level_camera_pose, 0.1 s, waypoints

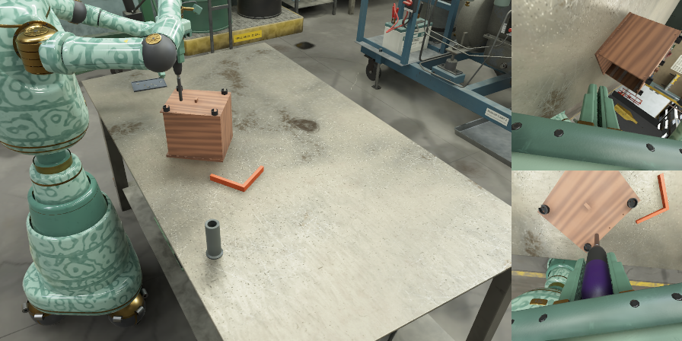R -251 581 1385, 0 100 -1, 74 0 -67, 30. L -381 800 1733, 32 56 -77, 39 -82 -43, 3. Base. Camera 1711, 0 59 80, 100 1 0
R437645596500600499574500433030 L405700683532556423539418457003 B500500500

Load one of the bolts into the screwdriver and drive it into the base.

R434643608500600500574500433000 L408696676535545418559421483005
